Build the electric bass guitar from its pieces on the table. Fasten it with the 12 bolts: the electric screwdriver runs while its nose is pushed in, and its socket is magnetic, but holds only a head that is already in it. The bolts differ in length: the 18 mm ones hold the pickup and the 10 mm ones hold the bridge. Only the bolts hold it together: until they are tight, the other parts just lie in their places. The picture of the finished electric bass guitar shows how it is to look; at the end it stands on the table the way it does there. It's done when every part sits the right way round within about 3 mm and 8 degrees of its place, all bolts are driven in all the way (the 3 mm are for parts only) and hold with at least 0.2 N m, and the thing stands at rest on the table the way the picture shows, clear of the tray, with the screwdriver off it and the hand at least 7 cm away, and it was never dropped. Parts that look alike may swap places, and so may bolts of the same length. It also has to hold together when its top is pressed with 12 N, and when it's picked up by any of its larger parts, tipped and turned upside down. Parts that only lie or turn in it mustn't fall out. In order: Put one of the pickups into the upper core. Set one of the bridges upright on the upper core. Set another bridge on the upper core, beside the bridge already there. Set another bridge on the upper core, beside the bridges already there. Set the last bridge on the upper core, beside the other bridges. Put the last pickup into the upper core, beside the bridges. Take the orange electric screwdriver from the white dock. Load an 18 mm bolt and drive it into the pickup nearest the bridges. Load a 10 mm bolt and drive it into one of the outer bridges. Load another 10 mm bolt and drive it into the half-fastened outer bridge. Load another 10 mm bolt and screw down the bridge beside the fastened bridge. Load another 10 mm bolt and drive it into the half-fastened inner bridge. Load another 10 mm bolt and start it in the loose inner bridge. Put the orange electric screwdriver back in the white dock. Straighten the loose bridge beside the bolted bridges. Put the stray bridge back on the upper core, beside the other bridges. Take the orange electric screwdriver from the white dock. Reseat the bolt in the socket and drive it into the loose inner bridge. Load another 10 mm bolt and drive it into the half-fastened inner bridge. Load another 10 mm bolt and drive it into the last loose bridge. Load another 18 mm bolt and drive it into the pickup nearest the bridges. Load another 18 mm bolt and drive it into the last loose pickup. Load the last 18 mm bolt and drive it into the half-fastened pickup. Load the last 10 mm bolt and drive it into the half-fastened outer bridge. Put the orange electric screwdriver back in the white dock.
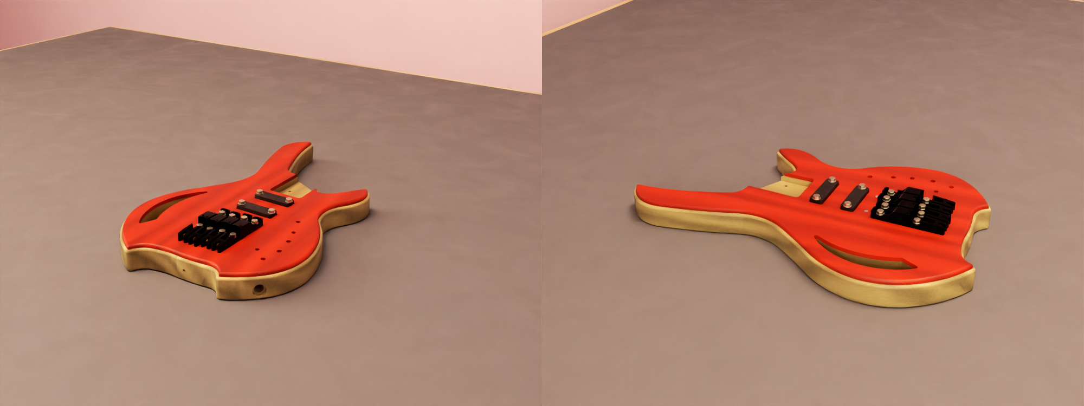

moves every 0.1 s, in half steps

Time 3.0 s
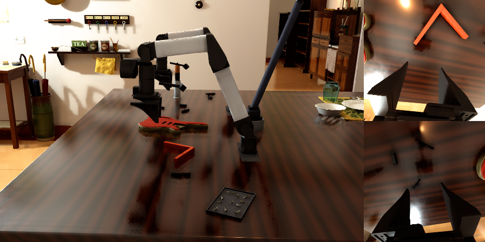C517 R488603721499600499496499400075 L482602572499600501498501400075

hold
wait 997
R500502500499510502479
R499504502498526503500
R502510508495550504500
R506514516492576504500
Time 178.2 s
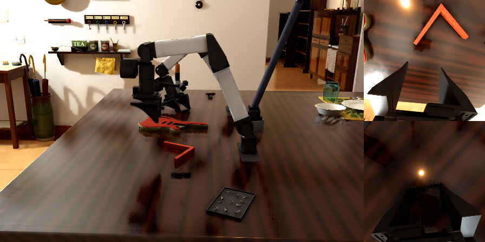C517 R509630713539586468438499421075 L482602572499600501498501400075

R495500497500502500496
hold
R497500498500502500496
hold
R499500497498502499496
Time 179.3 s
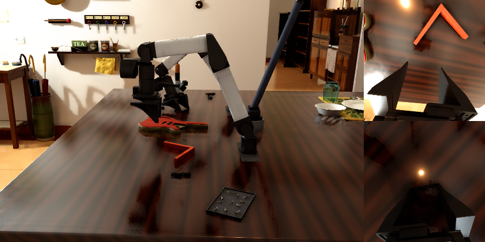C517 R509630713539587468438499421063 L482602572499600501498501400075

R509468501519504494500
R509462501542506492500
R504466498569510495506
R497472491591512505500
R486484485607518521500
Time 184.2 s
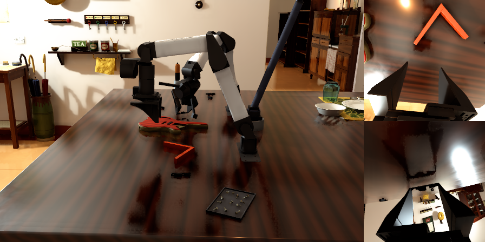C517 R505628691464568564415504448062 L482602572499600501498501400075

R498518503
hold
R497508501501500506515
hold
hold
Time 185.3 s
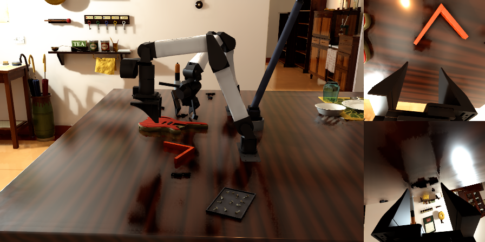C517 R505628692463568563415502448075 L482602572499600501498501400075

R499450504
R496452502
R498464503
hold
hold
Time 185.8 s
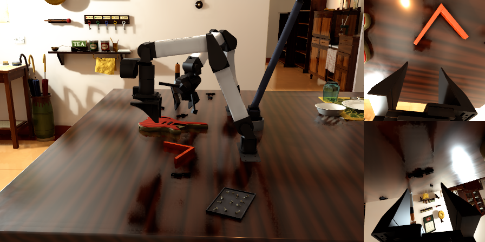C517 R504622691463568563415502448075 L482602572499600501498501400075

hold
hold
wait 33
R501496503502498497500
R509500501503486478500
R519504501505470457500
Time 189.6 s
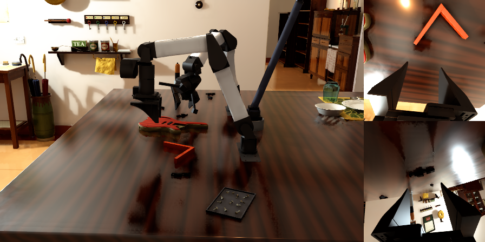C517 R505621692463568564415503448075 L482602572499600501498501400075

R527504499506448431500
R532502500504430413500
R530496499500416405500
R524492500495408402500
R522492500491400404500
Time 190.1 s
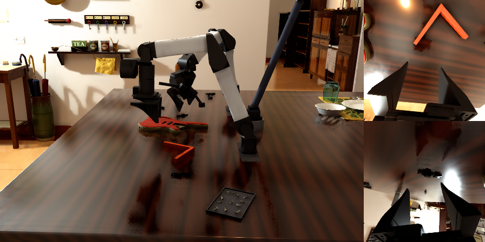C517 R507620692474579555444534425075 L482602572499600501498501400075

R517492500488396409500
R516492499484390414500
R511492498480386420500
R508492498476384425500
R506494499472382432500
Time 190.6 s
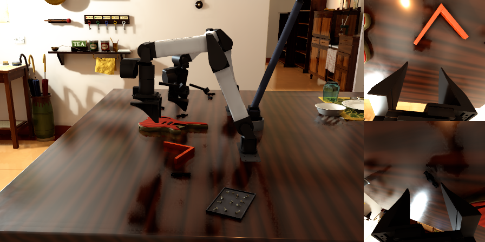C517 R508619692488592537511538408075 L482602572499600501498501400075

R502496497469378440500
R496498495463376448500
R494502491460374455500
R489504488456374462500
R486508485454372468500
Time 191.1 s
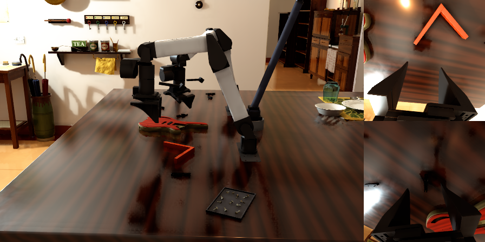C517 R508618693500599515574510433075 L482602572499600501498501400075

R485510483452372474500
R485510480449370482500
R484510477446370490500
R484510474445372496500
R483510471442376503500
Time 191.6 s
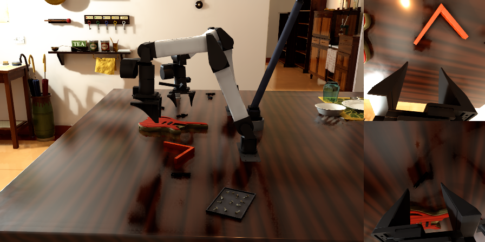C517 R506620692511599492599489496075 L482602572499600501498501400075

R482510473444384510500
R485512475449400514500
R490518483460426511500
R492526490473450508500
R496528492
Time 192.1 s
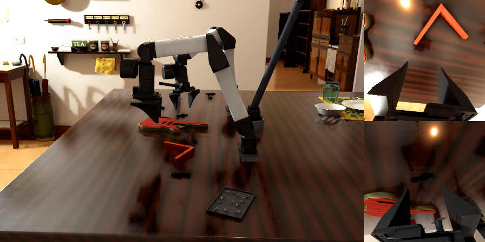C517 R505623691517595474588498548075 L482602572499600501498501400075

R497526493
hold
hold
hold
hold
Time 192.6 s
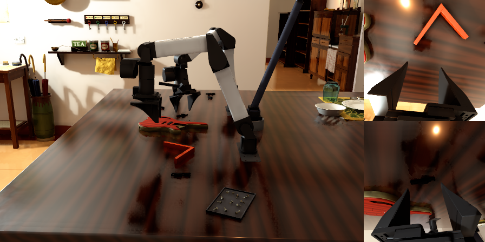C517 R505626690517595472584500554075 L482602572499600501498501400075

hold
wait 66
R498502496
R492506494
R487510494
R489518495
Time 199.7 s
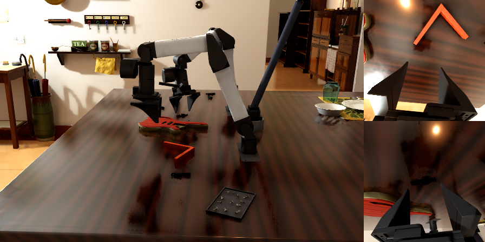C517 R505627690517594472584500554075 L482602572499600501498501400075

R492520497
R498520499
R500516500
hold
hold
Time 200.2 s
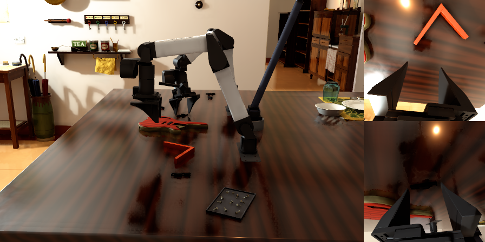C517 R505630690517594472584500554075 L482602572499600501498501400075

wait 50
R498502496
R499506494
R499508494
R502510494
R501510496
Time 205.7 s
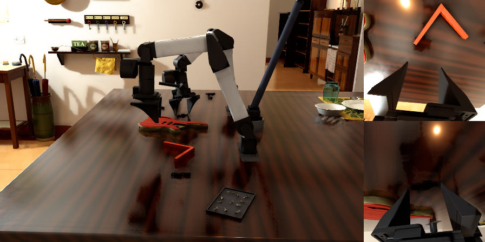C517 R505630690517595472584501554075 L482602572499600501498501400075

R501510496
R501508496
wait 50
R499502494
R496498495
hold
R496496495498502499496
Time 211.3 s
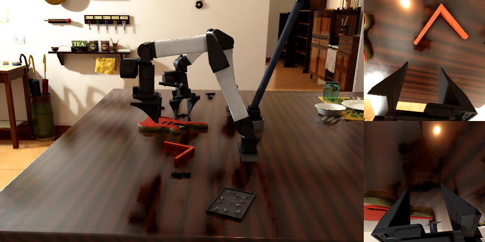C517 R505631690517595472584501554075 L482602572499600501498501400075

hold
R501498496498502499496
hold
R504500498498500499496
hold
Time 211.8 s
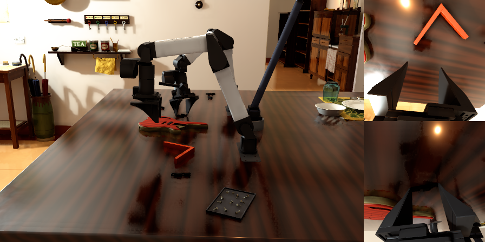C517 R504631690516595472584502554064 L482602572499600501498501400075

R504500498498500499496
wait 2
R504494498
R506488499501502498496
R507474500505510496500
R503462499509520494500
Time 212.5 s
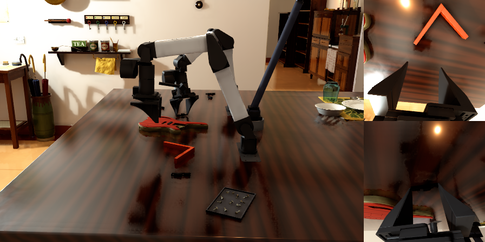C517 R504630689516595472584502554063 L482602572499600501498501400075

R484456481512538494500
R463458462515556496500
R437468432514572497500
R421478411512586501500
R414482399508592503500
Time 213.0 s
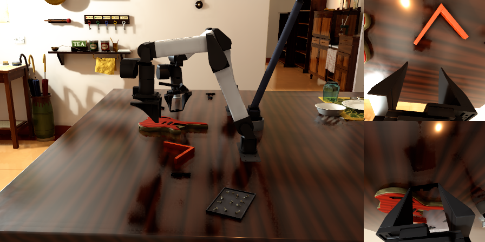C517 R496622680509596473595500531063 L482602572499600501498501400075

R415484395505594503500
R420482391502594501500
R425484390498590499500
R434490396493580500500
R443500410491566499500
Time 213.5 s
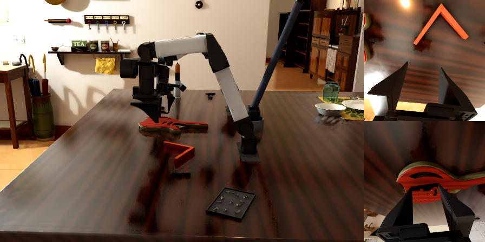C517 R478618658492595471599503484063 L482602572499600501498501400075

R462514435493546500500
R472522459
R486524481497516501500
R491518492
hold
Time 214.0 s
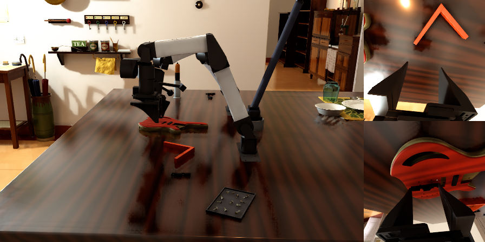C517 R474621649487595470594502466063 L482602572499600501498501400075

hold
R494502498
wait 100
R496502499
R493504500
R493504503
R493506503
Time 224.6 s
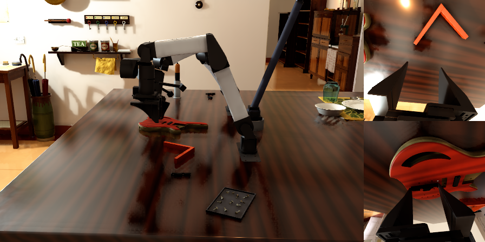C517 R473622649487594470594502465063 L482602572499600501498501400075

R495508504
R497510505
R498508503
R498506503
hold
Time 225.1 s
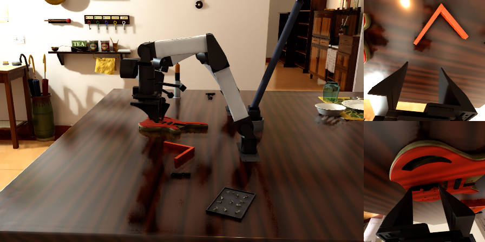C517 R474624650487595470594502465063 L482602572499600501498501400075

R496500502501500503514
R496498499499500504504
hold
R497496501498500503496
hold
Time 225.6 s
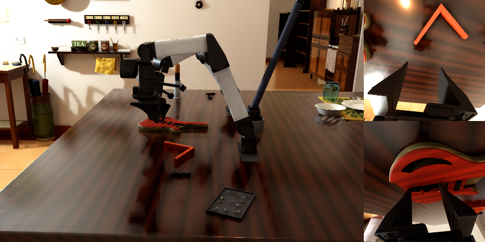C517 R474625651487595470594502465071 L482602572499600501498501400075

R497492501499500502496
R496490499
hold
hold
hold
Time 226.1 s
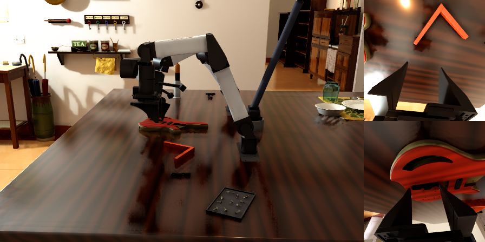C517 R473624650486594470594502465067 L482602572499600501498501400075

hold
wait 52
R503498499
R502500497
R502502494
R499504494
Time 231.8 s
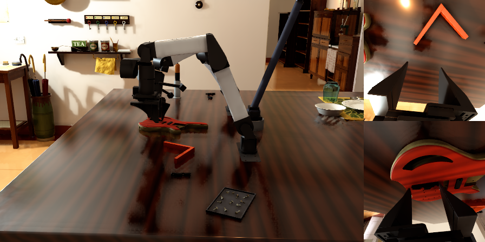C517 R473624650486594469594503465067 L482602572499600501498501400075

R497504498
R494506501
R492506504
R492504504
R495504504
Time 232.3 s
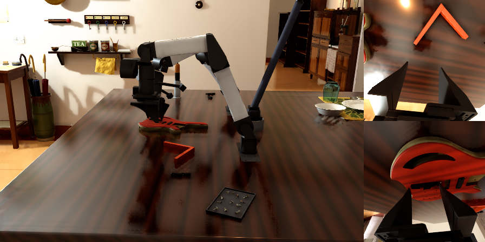C517 R472624650486594469593503465067 L482602572499600501498501400075

R495504504
hold
hold
hold
R499502502
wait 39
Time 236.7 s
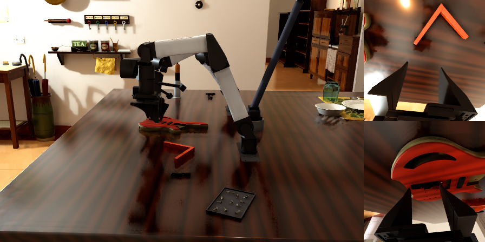C517 R472624650486594469593502464067 L482602572499600501498501400075

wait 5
R502500501
R506498502502500501505
R510494502
R509488504
R503474502
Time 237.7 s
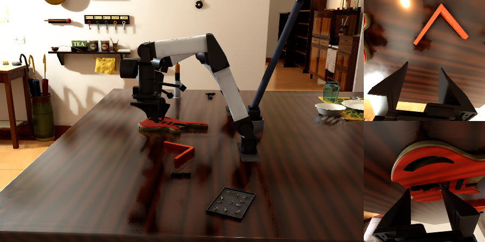C517 R473624650486594470594502465072 L482602572499600501498501400075

R500468500
R498468499
R498472499
hold
R505492503502500497500
